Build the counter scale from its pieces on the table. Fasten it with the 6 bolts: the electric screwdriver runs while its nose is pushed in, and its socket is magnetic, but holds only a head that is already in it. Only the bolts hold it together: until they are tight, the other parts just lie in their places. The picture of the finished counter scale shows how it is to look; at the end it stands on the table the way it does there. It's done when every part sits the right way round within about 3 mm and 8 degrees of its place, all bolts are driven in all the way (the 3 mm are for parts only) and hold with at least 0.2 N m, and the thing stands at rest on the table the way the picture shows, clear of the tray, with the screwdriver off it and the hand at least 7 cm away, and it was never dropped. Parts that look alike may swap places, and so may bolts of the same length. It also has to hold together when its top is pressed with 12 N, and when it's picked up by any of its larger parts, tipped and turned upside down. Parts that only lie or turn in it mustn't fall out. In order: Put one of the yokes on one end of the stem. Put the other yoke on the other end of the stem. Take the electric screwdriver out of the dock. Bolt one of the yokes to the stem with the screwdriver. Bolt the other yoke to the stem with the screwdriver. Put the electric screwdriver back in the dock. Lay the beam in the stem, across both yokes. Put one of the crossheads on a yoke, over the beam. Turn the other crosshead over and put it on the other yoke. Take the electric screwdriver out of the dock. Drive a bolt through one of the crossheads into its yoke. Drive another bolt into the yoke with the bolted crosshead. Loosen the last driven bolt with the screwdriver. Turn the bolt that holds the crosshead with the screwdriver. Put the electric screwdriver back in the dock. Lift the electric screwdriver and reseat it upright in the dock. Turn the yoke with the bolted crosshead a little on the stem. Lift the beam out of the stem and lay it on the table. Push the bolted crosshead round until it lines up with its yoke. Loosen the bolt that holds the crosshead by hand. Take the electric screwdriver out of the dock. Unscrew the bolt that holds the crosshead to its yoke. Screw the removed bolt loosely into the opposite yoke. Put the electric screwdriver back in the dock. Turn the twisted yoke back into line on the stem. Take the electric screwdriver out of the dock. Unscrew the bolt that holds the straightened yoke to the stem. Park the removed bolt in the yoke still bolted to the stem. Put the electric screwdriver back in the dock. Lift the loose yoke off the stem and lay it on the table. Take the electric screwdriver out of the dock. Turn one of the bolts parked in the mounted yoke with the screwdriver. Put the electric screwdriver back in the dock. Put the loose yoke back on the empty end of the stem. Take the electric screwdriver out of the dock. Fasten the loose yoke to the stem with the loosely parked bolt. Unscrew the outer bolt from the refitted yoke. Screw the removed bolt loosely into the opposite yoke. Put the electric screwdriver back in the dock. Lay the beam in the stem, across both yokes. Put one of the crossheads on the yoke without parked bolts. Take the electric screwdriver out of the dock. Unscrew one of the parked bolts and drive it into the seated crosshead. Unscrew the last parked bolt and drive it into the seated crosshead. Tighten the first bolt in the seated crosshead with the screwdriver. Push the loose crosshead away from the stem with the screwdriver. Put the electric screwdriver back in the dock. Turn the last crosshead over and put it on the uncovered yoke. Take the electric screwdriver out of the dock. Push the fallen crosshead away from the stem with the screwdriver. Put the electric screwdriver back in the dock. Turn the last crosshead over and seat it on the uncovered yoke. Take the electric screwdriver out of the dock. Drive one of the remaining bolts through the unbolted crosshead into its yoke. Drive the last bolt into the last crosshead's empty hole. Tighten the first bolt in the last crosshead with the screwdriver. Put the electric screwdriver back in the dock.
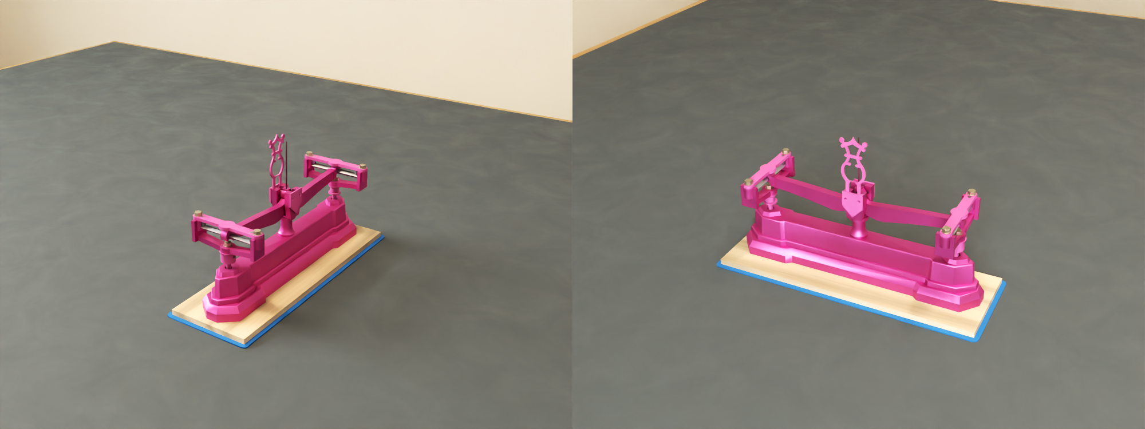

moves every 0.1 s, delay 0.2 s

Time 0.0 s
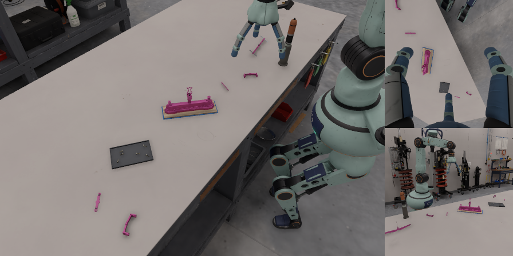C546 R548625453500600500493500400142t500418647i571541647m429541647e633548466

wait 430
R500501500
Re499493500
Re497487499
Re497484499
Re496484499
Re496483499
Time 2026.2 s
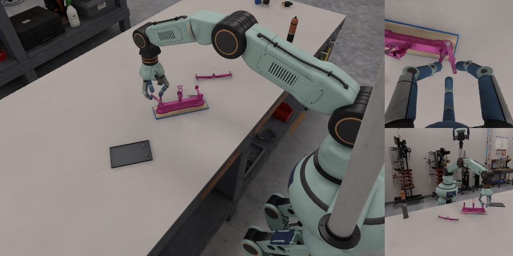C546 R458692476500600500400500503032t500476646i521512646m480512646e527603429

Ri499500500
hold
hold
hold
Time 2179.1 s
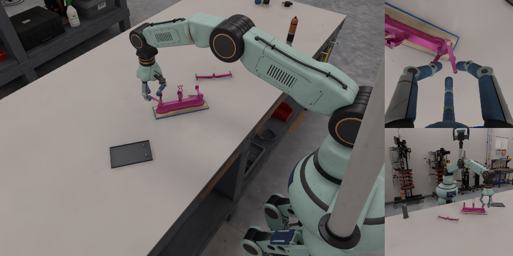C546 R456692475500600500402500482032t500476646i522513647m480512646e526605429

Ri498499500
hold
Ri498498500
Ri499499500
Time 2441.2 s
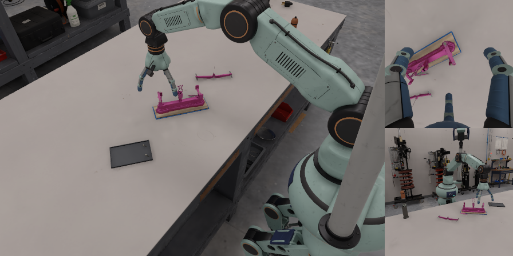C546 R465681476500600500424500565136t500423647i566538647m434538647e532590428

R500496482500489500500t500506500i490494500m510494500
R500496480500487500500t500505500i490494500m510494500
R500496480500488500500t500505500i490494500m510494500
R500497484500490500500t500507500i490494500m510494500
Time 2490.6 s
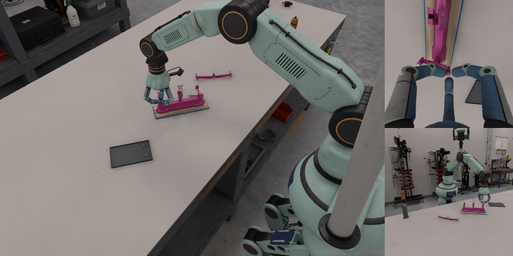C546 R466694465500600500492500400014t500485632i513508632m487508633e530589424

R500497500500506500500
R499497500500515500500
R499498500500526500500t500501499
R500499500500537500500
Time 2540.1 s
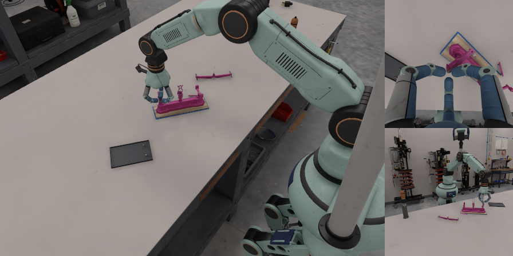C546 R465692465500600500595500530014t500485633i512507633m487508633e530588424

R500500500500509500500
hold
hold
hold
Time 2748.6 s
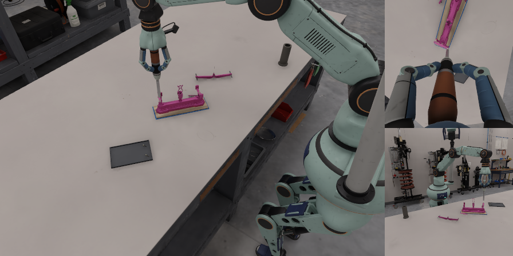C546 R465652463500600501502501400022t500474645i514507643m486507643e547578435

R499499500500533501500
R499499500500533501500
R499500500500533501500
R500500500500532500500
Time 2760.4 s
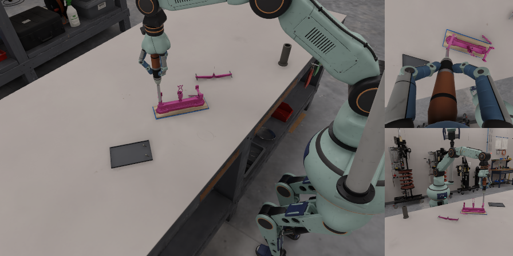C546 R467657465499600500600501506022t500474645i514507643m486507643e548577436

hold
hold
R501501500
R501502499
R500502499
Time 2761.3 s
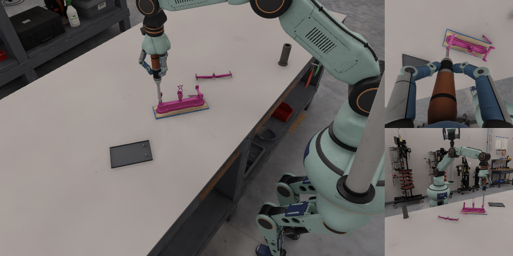C546 R467657464499600500600501506022t500474645i514507643m486507643e548577436

hold
hold
hold
hold
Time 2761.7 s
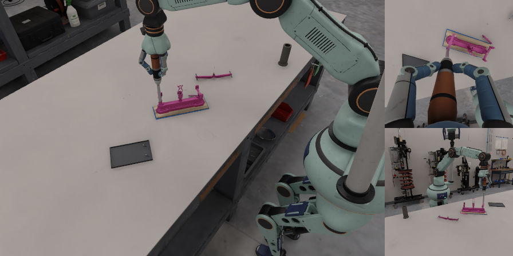C546 R467657464499600500600501506022t500474645i514507643m486507643e548577436

hold
hold
hold
hold
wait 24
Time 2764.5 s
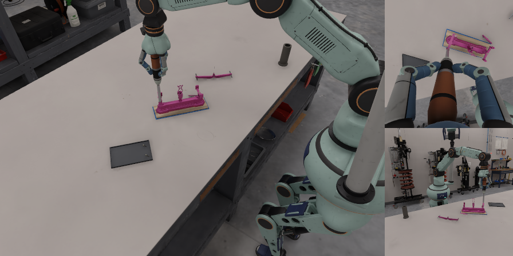C546 R467657464499600500600501506022t500474645i514507643m486507643e548577436

hold
R500499500500499500500
R500500500500492500500
R500500500500482500500
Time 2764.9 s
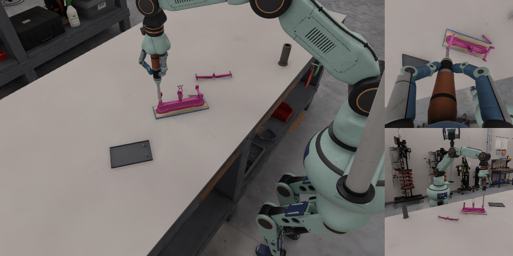C546 R467657464499600500600501507022t500474645i514507643m486507643e548577436

R500500501500470500500
R499500502500461500500
R499500502499457500500
R499500502499456500500
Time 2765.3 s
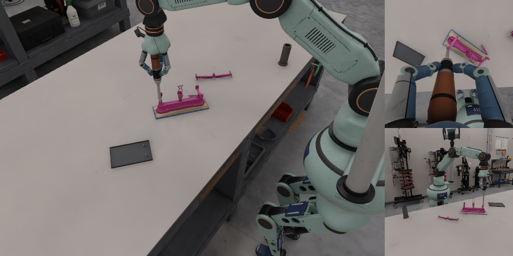C546 R467657465499600500588501547022t500474645i514507643m486507643e548578436

R499500502500456500500
R498500501500455500500
R498500501500456500500
R498500501500455500500
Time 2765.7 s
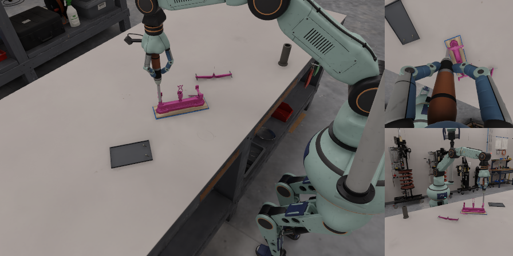C546 R466657466499600499539501592022t500474645i514507643m486507643e547579437

R498499500499455500500
R498498500499456500500
R497498500500456500500
R498498499500456500500
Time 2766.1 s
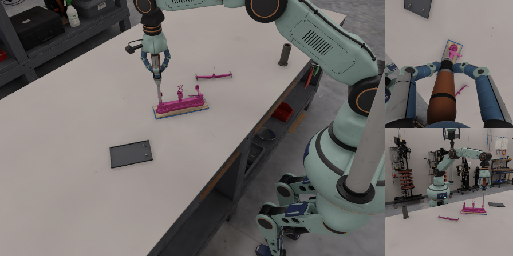C546 R465657466500600499472501596022t500474645i514507643m486507643e546581437

R498498498500456500500
R498498498500456500500
R499498498500456500500
R499498498500456500500
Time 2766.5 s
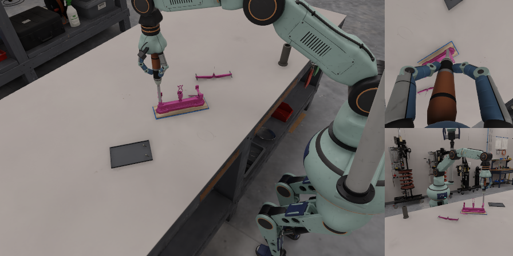C546 R464657466500600499423501564022t500474645i514507643m486507643e545583437

R499498497500456500500
R500499497500456500500
R500499497500455500500
R501499498500455500500
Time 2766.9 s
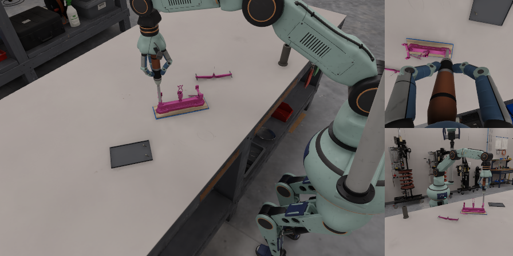C546 R464657464501600500400501494022t500474645i514507643m486506643e545583436

R501499498500456500500
R501499498500456500500
R502499498500456500500
R502499498500456500500
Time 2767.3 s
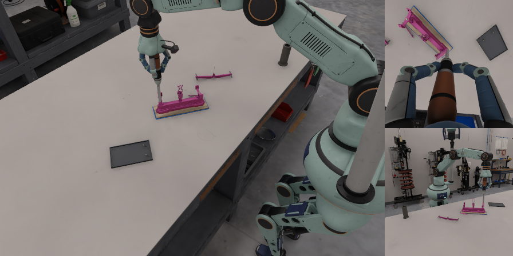C546 R464657464501600500421501438022t500474645i514506643m486506643e545582436

R502499498500456500500
R503499499500456500500
R503499499500456500500m519481483
R503499500500458500500
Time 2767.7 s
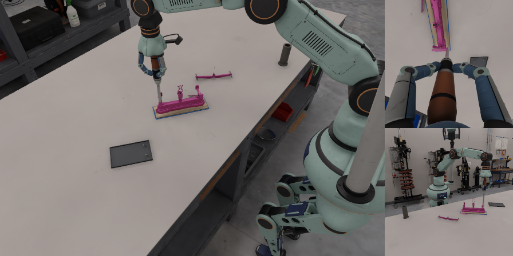C546 R465657463501600500485501401022t500474645i514506643m486506643e546580435

R503499500500466500500
R502499500500476500500
R501499500500488500500m519482484
R500499500500496500500
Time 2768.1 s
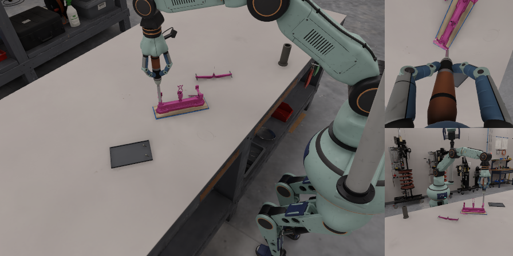C546 R466657463500600501533501406022t500474645i514506643m486506643e547579435

hold
hold
hold
hold
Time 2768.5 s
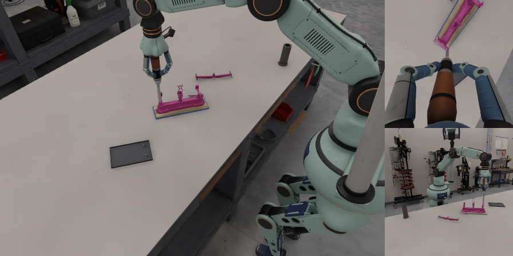C546 R466657463500600501540501408022t500474645i514506643m486506643e547579435

hold
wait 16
Ri481478482
hold
hold
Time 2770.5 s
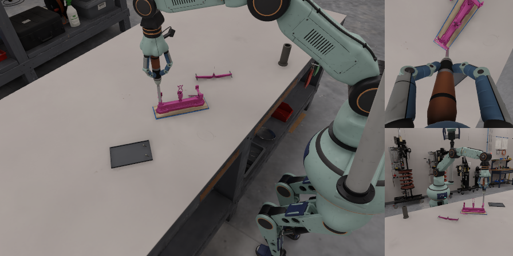C546 R466657463500600501540501408022t500474645i514506643m486506643e547579435

hold
hold
hold
hold
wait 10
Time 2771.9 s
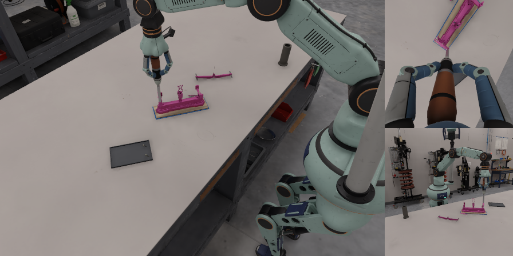C546 R466657463500600501540501408022t500474645i514506643m486506643e547579435

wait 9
Rm520482484
hold
hold
Ri480479482
hold
hold
hold
hold
hold
hold
R501498499
R500497499
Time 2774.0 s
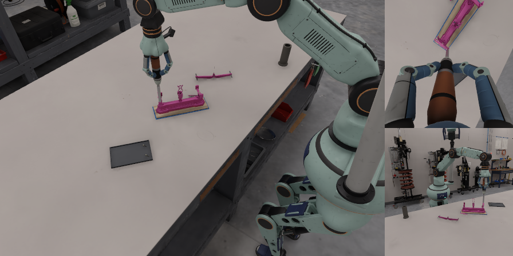C546 R466657463500600501540501408022t500474645i514506643m486507643e547579435

R500494500
R501490500
R501489500500503500500
R500490500500508500500
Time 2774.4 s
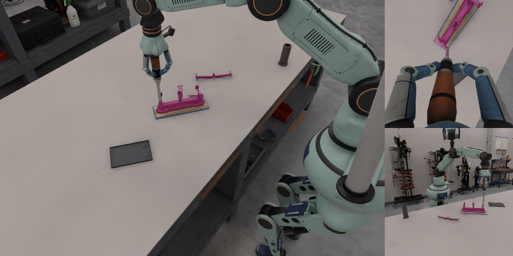C546 R466656463500600501540501408022t500474645i514506643m486507644e547578435

R499491500500515500500
R500493499500521500500
R499497499500526500500
R499499500500530501500
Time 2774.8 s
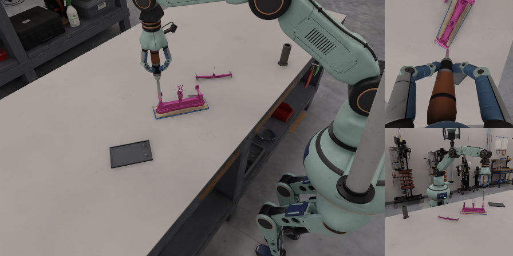C546 R466652463500600501519501402022t500474645i514506643m486507644e548578435

R499500500500532501500
R499499500500533501500
R499499500500533501500
R500500500499533501500
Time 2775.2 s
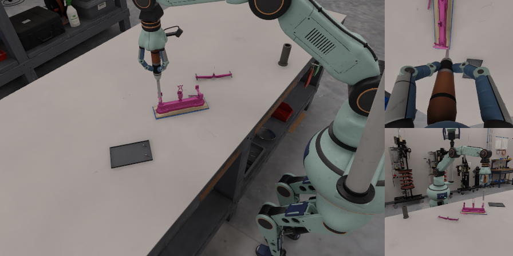C546 R465652463499600501471501404022t500474645i514506643m486507644e548578434

R500500500499533500500
R499500501500533500500
R499500501500533501500
R500500501499532501500
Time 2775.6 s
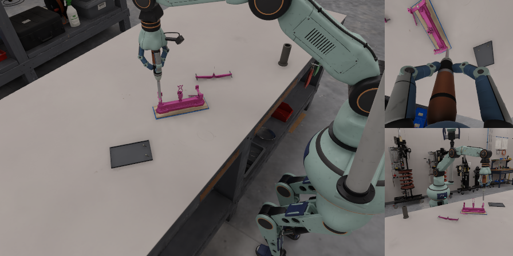C546 R465652463499600501428500430022t500474645i514506643m486507644e547578435

R500500501499533501500
R500500501500533500500
R500500501500533500500
R500500502499533501500
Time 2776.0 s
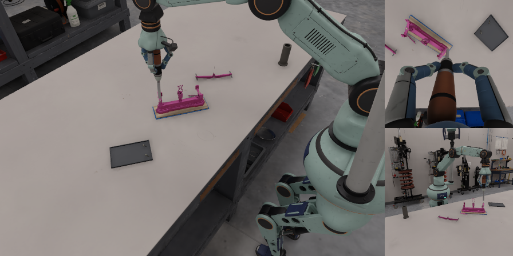C546 R465652463499600501404499474022t500474645i514506643m486507644e547578435

R501500502499533501500
R501499502499532501500
R501500501499532500500m519481483
R501500501499533500500
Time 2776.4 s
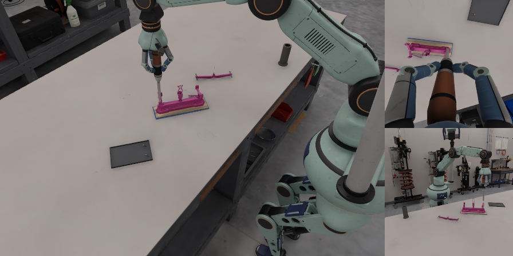C546 R465653464498600501403498523022t500474645i514506643m486507644e548578435

R501500502500533500500
R501499502500533501500
R501500501499533501500
R501500501499533500500
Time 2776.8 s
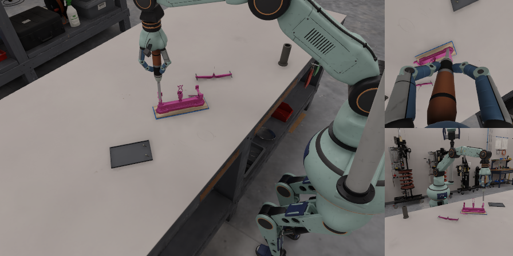C546 R465653465498600501426498567022t500474645i514506643m486507643e548578435

R501500501499532500500
R501500501499532500500
R502500501499533500500
R502500500499533501500
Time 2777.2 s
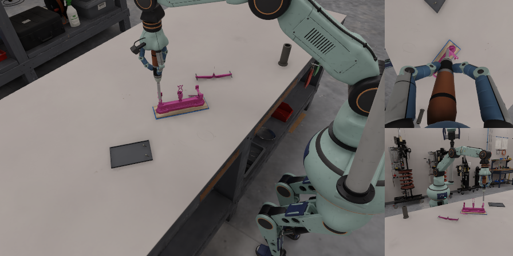C546 R466653465499600500468499595022t500474645i514506643m486507643e548578436

R501499500500532501500
R502499500499533500500
R502500499499533500500
R501500499499533500500
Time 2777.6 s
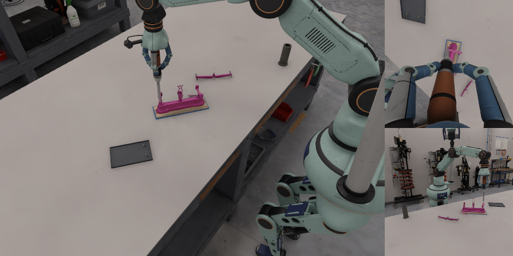C546 R466654465498600500518500598022t500474645i514506643m486507643e548577436

R501500499499532500500
R501500499499532500500
R501500499500533500500
R501500499500533500500
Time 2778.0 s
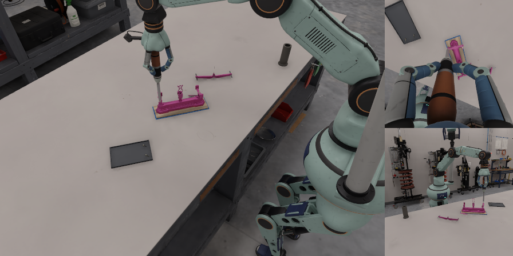C546 R467654465499600500558501582022t500474645i514506643m486507643e548577436

R501500499499533500500
R501500499499533500500
R501500499499530500500
R500499498500525500500
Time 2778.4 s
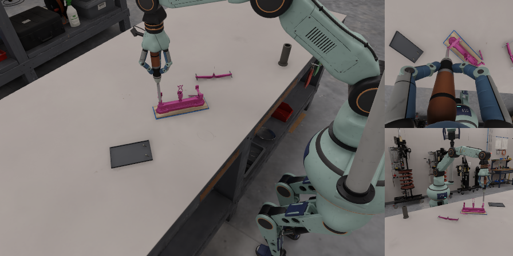C546 R467655465499600500590501543022t500474645i514506643m486507643e549577436

R500499499500518500500
R500499499500513500500
R500499500500507500500
hold
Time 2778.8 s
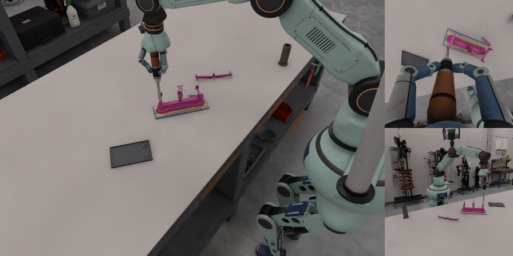C546 R467655464499600500600501508022t500474645i514506643m486507643e549577435

hold
hold
hold
hold
hold
hold
hold
hold
Ri479480482
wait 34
R500500500
R501501501
R500502501
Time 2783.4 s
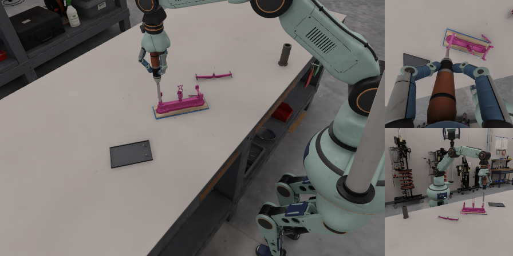C546 R467655464499600500600501506022t500474645i514506643m486507643e549577435

R499502500
R499503500
R500503500
R501503500
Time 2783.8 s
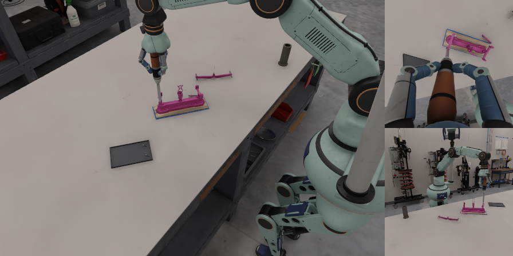C546 R467656464499600500600501506022t500474645i514506643m486507643e548577436

R501503500
R500499500
hold
hold
